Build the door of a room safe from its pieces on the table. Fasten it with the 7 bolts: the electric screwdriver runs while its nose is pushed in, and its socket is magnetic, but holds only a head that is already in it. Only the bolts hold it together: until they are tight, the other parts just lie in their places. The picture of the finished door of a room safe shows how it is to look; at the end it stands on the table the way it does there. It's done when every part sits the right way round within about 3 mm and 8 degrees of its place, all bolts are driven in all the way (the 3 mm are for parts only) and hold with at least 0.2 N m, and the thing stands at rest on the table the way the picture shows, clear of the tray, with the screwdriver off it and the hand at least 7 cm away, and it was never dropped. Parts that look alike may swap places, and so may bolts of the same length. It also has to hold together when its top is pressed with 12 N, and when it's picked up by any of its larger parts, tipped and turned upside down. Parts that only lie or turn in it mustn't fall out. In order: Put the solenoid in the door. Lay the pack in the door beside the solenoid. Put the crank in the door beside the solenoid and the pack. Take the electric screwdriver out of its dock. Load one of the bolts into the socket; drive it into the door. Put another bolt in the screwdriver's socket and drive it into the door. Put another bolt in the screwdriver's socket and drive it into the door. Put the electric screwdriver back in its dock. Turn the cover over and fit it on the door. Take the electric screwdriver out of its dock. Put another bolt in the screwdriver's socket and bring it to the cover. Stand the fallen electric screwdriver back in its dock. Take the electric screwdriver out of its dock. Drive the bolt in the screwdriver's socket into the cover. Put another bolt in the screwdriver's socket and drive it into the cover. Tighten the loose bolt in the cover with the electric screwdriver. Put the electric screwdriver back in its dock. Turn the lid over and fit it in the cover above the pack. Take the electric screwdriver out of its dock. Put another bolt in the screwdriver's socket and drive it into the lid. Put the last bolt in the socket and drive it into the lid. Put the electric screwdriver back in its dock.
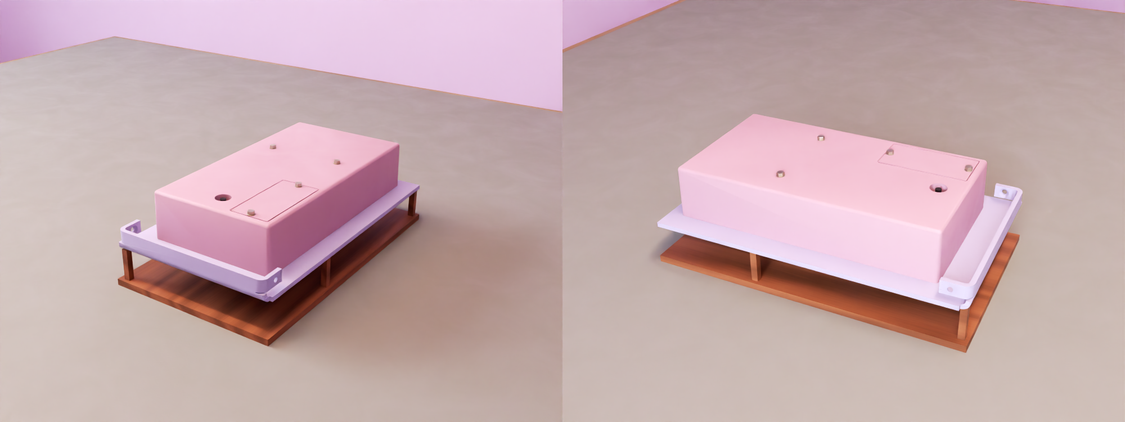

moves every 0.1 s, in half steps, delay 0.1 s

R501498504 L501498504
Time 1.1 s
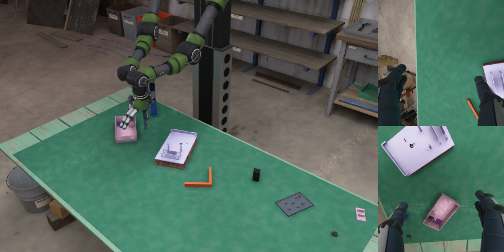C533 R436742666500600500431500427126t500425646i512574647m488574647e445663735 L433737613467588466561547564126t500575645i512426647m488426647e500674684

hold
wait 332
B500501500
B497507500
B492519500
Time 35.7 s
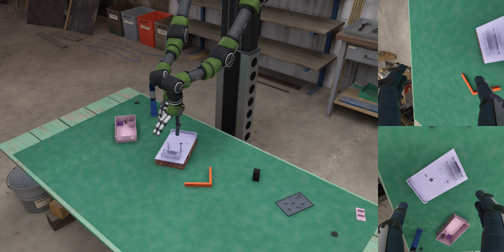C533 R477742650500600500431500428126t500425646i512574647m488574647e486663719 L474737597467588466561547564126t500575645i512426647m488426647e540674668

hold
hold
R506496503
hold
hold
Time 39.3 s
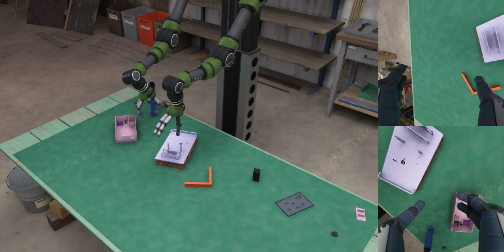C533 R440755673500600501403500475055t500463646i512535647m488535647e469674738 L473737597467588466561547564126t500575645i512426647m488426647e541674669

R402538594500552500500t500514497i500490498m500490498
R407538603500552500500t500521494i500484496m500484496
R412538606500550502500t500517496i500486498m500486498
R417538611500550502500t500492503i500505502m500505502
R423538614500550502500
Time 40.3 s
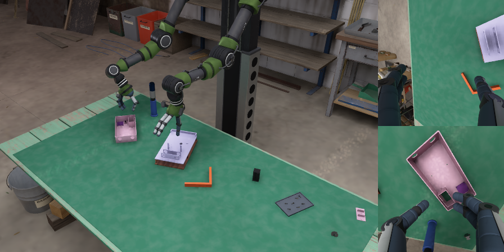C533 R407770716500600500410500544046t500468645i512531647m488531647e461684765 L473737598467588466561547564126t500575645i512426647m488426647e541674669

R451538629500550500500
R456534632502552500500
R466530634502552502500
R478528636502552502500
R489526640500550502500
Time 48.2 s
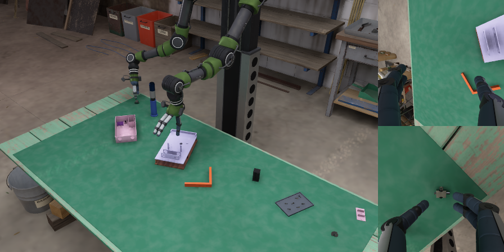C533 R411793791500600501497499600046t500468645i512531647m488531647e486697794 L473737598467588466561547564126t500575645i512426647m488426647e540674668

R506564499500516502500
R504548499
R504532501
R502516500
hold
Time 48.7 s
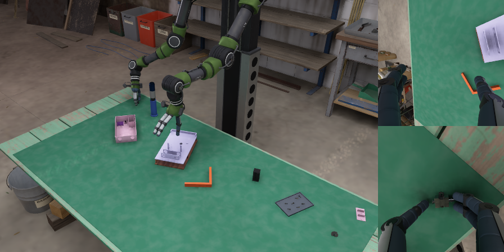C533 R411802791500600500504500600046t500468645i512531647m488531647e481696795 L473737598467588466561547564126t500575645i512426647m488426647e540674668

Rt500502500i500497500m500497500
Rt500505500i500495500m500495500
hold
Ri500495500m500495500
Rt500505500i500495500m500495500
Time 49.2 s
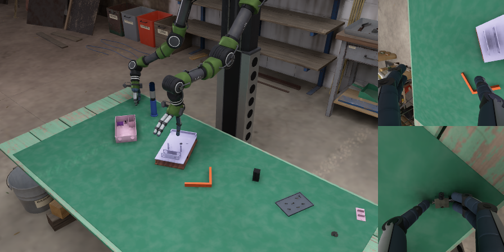C533 R411802790500600500504500600041t500470645i512527647m488528647e481696795 L473737598467588466561547564126t500575645i512426647m488426647e540674668

Rt500505500i500495500m500495500
Rt500505500i500495500m500495500
Rt500505500i500494500m500495500
Rt500505500m500495500
Rt500505500i500494500m500495500
Rt500505500m500495500
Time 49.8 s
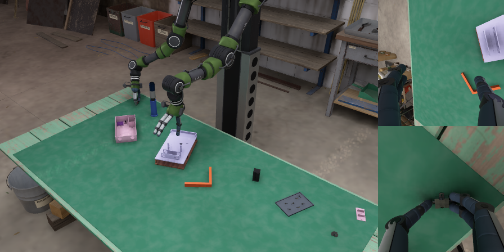C533 R411802791499600500504500600031t500474646i512524647m488522647e481696795 L473737598467588466561547564126t500575645i512426647m488426647e540674668

Rt500506500i500494500m500498500
Rt500501500i500493500m500500499
Rt500502499i500498499m500498499
Rt500509497i500493497m500493498
Rt500516495i500489496m500489497
Rt500520493i500486496m500486496
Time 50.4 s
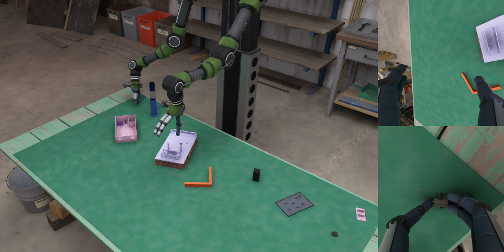C533 R411803790499600500504500600026t500476645i512520646m488519646e481696795 L473737598467588466561547564126t500575645i512426647m488426647e540674668

Ri500487496
Rt500518494
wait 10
Rt500515495i500489497m500489497
Rt500506498i500495499m500495499
Rt500499500i500501500m500501500
Rt500498500i500502500m500502500
Rt500497500i500504500m500504500
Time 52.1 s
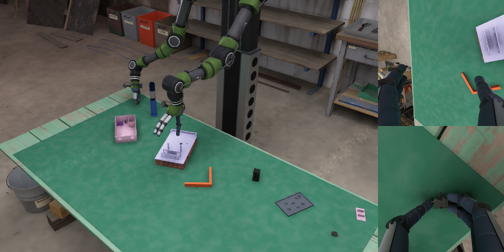C533 R411803790499600500504500600028t500475645i512521646m488520646e481696795 L473737598467588466561547564126t500575645i512426647m488426647e540674668

Rt500496500i500505500m500505500
Rt500491501i500511501m500512501
Rt500489501i500512501m500513501
Rt500489501i500512501m500513501
Rt500491501i500510501m500511501
Rt500493501
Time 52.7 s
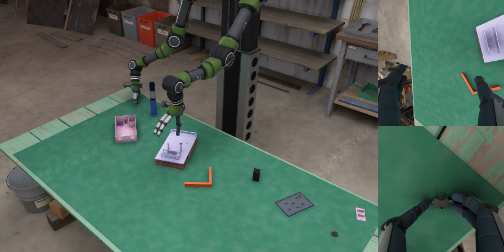C533 R411803790499600500504500600047t500466645i512531646m488531646e481696795 L473737598467588466561547564126t500575645i512426647m488426647e540674668

Rt500498500i500502500m500502500
Rt500506500i500495500m500495500
Rt500513498i500490499m500490499
R504504501t500519495i500485497m500485497
R504490501t500515496m500488498
R502470500t500493502i500504501m500504501
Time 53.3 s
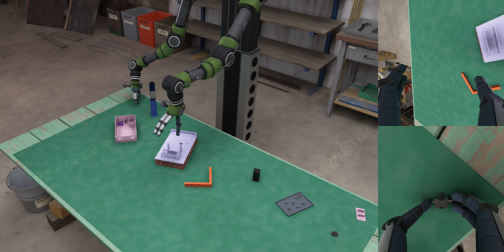C533 R411803791500600501504499600027t500479642i512523645m488522644e481696795 L473737598467588466561547564126t500575645i512426647m488426647e540674668

R502448500t500487504i500509503m500510503
R502436502t500487503i500510502m500510502
R502438500t500496501i500504501m500504501
R502448500
R502466498t500502500i500499500m500499500
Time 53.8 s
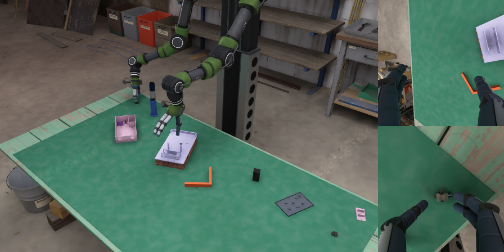C533 R411793791499600500504500600049t500466646i512532647m488532647e488697794 L473737598467588466561547564126t500575645i512426647m488426647e540674668

hold
hold
hold
hold
hold
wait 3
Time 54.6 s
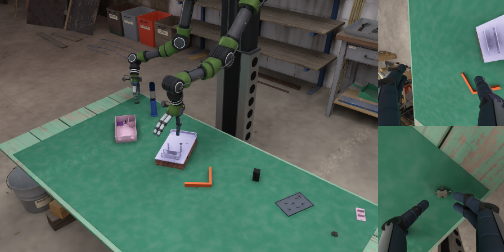C533 R411790790500600500504500600047t500468646i512532647m488531647e489698794 L473737598467588466561547564126t500575645i512426647m488426647e540674668

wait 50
R502510502500502500500
R501528504500504500500
R501546504500506500500
R501558504500506500500
R502556502
R504548501
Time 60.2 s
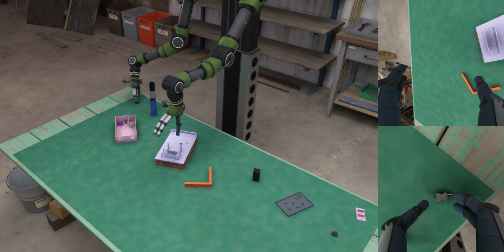C533 R411798791500600500507500600047t500468646i512532647m488531647e484697795 L473737598467588466561547564126t500575645i512426647m488426647e540674668

R502530500500502502500
R504516501
hold
Rt500502500i500498500m500498500
Rt500506500i500494500m500494500
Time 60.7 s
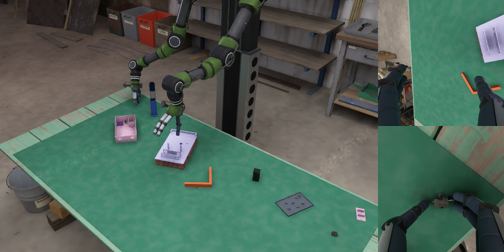C533 R411802791499600500508500600046t500468646i512531647m488531647e482696795 L473737598467588466561547564126t500575645i512426647m488426647e540674668

hold
Rt500506500i500494500
Rt500506500i500494500m500494500
Rt500506500i500494500m500494500
Rt500507500i500494500m500494500
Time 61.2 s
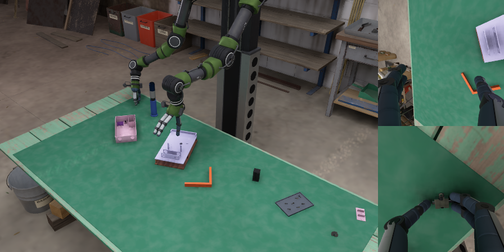C533 R411802791499600500508500600035t500472646i512524647m488525647e482696795 L473737598467588466561547564126t500575645i512426647m488426647e540674668

Rt500507499i500494499m500494499
Rt500507499i500494499m500494499
Rt500503499i500499500m500495500
Rt500503499i500498500m500499500
Rt500510497i500493498m500495498
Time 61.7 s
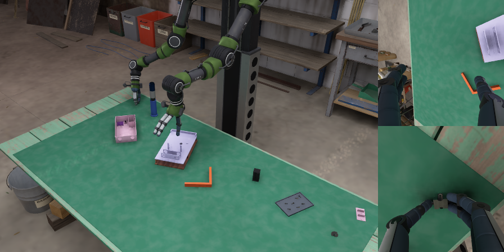C533 R411802791499600500508500600028t500474646i512519647m488519647e482696795 L473737598467588466561547564126t500575645i512426647m488426647e540674668

Rt500517494i500489496m500491496
Rt500520493i500487495m500488496
Ri500487495m500488496
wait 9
Ri500486495
hold
hold
hold
hold
Rt500514496i500489497m500490497
Rt500505499i500496499m500496499
Rt500499500i500501500m500501500
Rt500498500i500502500m500502500
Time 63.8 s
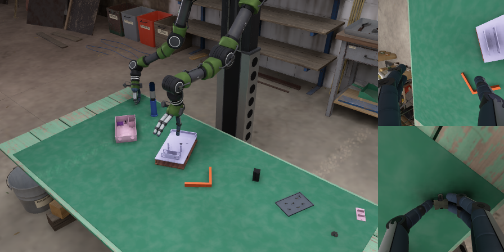C533 R411803791499600500508500600026t500476645i512519646m488519646e482696795 L473737598467588466561547564126t500575645i512426647m488426647e540674668

Rt500497500i500503500m500503500
Rt500496500i500504500m500504500
Rt500491500i500512500m500512500
Rt500489500i500514500m500513500
Rt500490501i500514501m500513501
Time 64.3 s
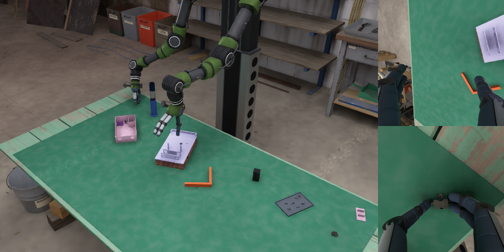C533 R411803791499600500508500600043t500468645i512528646m488528646e482696795 L473737598467588466561547564126t500575645i512426647m488426647e540674668

Rt500493501i500510501m500509501
Rt500499501i500505501m500505501
Rt500504500i500497500m500497500
Rt500512498i500490499m500491499
Rt500518496i500485498m500486498
R502500500t500516496i500486497m500486497
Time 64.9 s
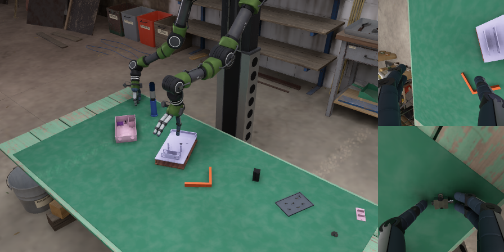C533 R411803791499600500508500600042t500471644i512529646m488529646e482696795 L473737598467588466561547564126t500575645i512426647m488426647e540674668

R502486498t500494502i500504501m500505501
R502466498t500488503i500510502m500510502
R502448500t500488503i500510502m500510502
R504438501t500496501i500504501m500503501
R504442501i500500499
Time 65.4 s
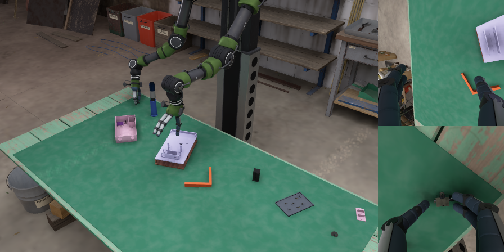C533 R411798791499600500508500600048t500466646i512532647m488532647e486697794 L473737598467588466561547564126t500575645i512426647m488426647e540674668

R502452500t500502500i500499500m500499500
R502468500i500499500
hold
hold
hold
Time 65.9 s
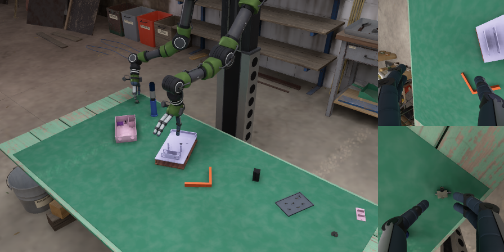C533 R411791791499600500508500600046t500468646i512531647m488532647e490698794 L473737598467588466561547564126t500575645i512426647m488426647e540674668

hold
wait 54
R502510502
R501528504
R501546504
R502558502
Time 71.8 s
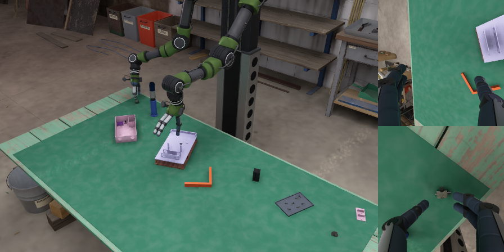C533 R411793791499600500508500600046t500468646i512531647m488531647e488697794 L473737598467588466561547564126t500575645i512426647m488426647e540674668

R502556500
R502548500
R502530500
hold
hold
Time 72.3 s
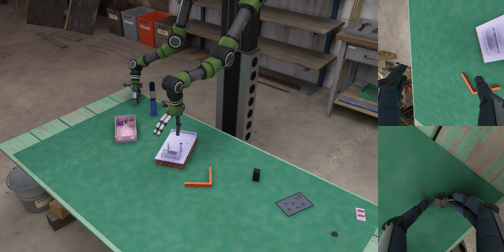C533 R411802791500600500508500600046t500468646i512531647m488532647e482696795 L473737598467588466561547564126t500575645i512426647m488426647e540674668

Rt500502500i500499500m500499500
Rt500506500i500495500m500495500
hold
Ri500495500m500495500
Rt500506500i500495500m500495500
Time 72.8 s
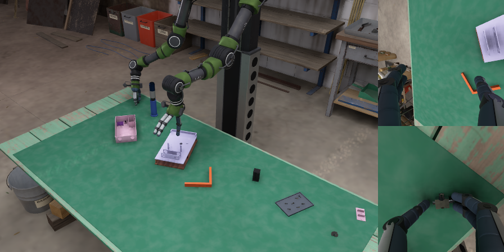C533 R411802791499600500508500600040t500470646i512527647m488528647e482696795 L473737598467588466561547564126t500575645i512426647m488426647e540674668

R504504503t500506500i500495500m500495500
Rt500506499i500495500m500495500
Rt500507499i500495500m500495500
Ri500494500m500495500
Rt500501500m500495500
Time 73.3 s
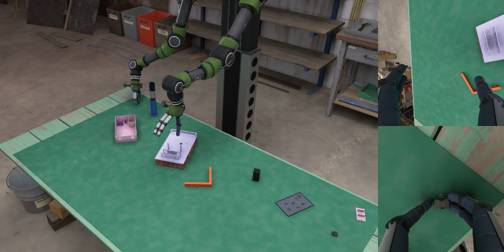C533 R411802791499600500508500600029t500475646i512521647m488522647e482696795 L473737598467588466561547564126t500575645i512426647m488426647e540674668

Ri500499500m500494500
Rm500494500
Rt500502499i500498499m500498499
Rt500509497i500492497m500493497
Rt500516495i500488496m500489496
Rt500519493i500485495m500486495
Rt500518494m500487496
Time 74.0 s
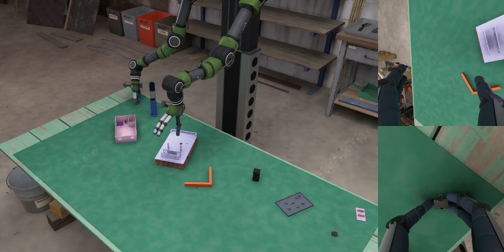C533 R411803791499600500508500600026t500477645i512519646m488519646e482696795 L473737598467588466561547564126t500575645i512426647m488426647e540674668

Rt500517494
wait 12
Rt500511497i500491498m500491498
Rt500503499i500498499m500498499
Rt500499500i500501500m500501500
Rt500498500i500503500m500503500
Rt500497500i500504500m500504500
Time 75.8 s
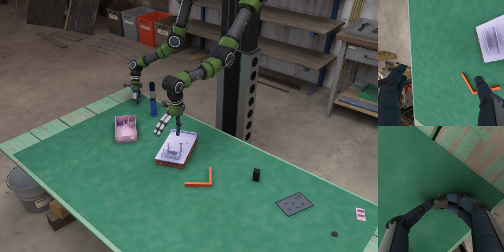C533 R411803791499600500508500600029t500475645i512520646m488521646e482696795 L473737598467588466561547564126t500575645i512426647m488426647e540674668

Rt500495500i500508500m500507500
Rt500490501i500512501m500511501
Rt500489501i500513501m500512501
Rt500490501i500511501m500511501
Rt500493501i500509501m500509501
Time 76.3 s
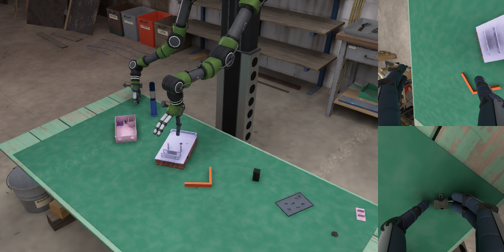C533 R411803791499600500508500600050t500465645i512532646m488532646e482696795 L473737598467588466561547564126t500575645i512426647m488426647e540674668

Ri500505501m500506501
Rt500502500i500499500m500499500
Rt500510498i500492499m500492499
Rt500517497i500487498m500487498
R504498501t500517496i500486497m500486497
R502482500t500496501i500502501m500502501
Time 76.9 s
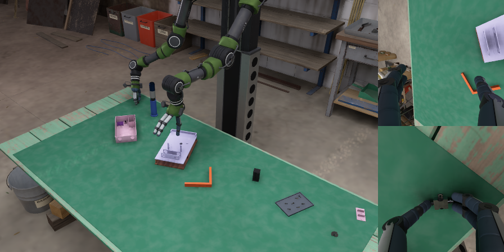C533 R411803791499600500508500600028t500478643i512523645m488523645e482696795 L473737598467588466561547564126t500575645i512426647m488426647e540674668

R502462500t500489503i500508502m500508502
R502444500t500489503i500509502m500509502
R504438499t500496501i500504501m500504501
R504444499i500501500m500501500
R504454499
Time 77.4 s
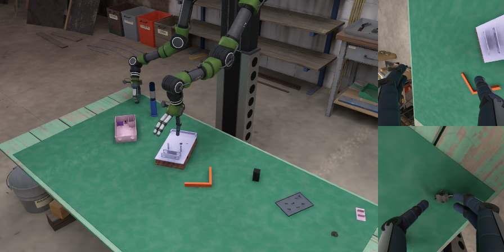C533 R411794791499600500508500600047t500467646i512532647m488532647e488697794 L473737598467588466561547564126t500575645i512426647m488426647e540674668

R502472500
hold
hold
hold
hold
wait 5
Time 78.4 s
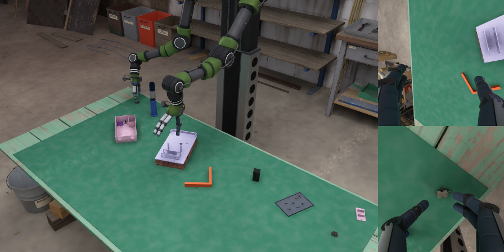C533 R411791791499600500508500600047t500467646i512531647m488531647e490698794 L473737598467588466561547564126t500575645i512426647m488426647e540674668

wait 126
R502506502
R501522504
R501540506
R501552506
R499554504
R502546502
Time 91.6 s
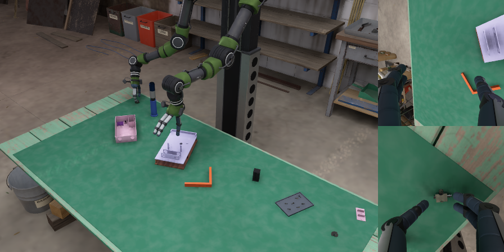C533 R411798792500600500508500600047t500467646i512531647m488531647e485697795 L473737598467588466561547564126t500575645i512426647m488426647e540674668

R502534500
R504518501500500500500
hold
R502500500
Rt500506500i500495500m500495500
hold
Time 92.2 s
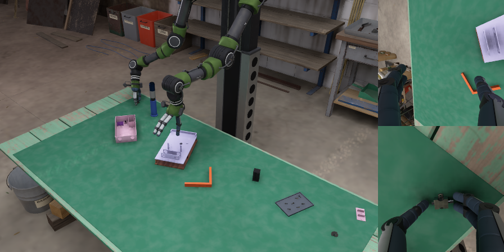C533 R411802792500600500508500600047t500468646i512531647m488531647e482696796 L473737598467588466561547564126t500575645i512426647m488426647e540674668

Rt500506500i500495500m500495500
Rt500506500i500495500m500495500
Rt500506500i500495500m500495500
Rt500506500i500495500m500495500
Rt500501500i500495500m500495500
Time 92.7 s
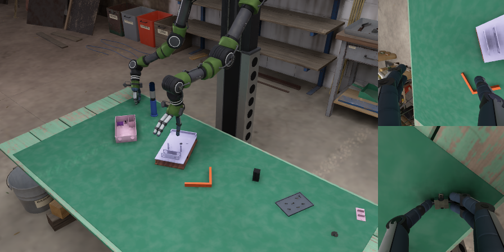C533 R411802792500600500508500600029t500476646i512522647m488522647e482696796 L473737598467588466561547564126t500575645i512426647m488426647e540674668

Ri500495500m500495500
Rt500505498i500498499m500498499
Rt500512496i500494498m500494498
Rt500518493i500490496m500489496
Rt500519493i500487495m500487495
hold
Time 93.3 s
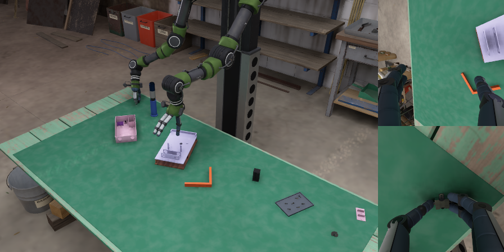C533 R411802792500600500508500600025t500479645i512521646m488521647e482696796 L473737598467588466561547564126t500575645i512426647m488426647e540674668

Rt500517494
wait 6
Rm500486496
hold
hold
hold
hold
hold
Ri500486495
Rm500486495
hold
hold
hold
Rt500516495
hold
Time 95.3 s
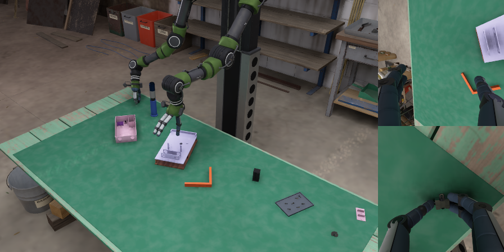C533 R411802792500600500508500600025t500479645i512521646m488521646e482696796 L473737598467588466561547564126t500575645i512426647m488426647e540674668

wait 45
Rt500516495m500486495
hold
hold
hold
hold
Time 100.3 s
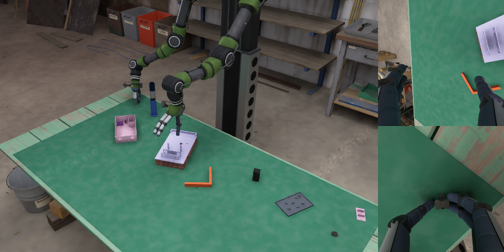C533 R411802792500600500508500600025t500478645i512520646m488521646e482696796 L473737598467588466561547564126t500575645i512426647m488426647e540674668

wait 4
R502494500
R502478500
R502454500
R502424498
R504400499
R504382501
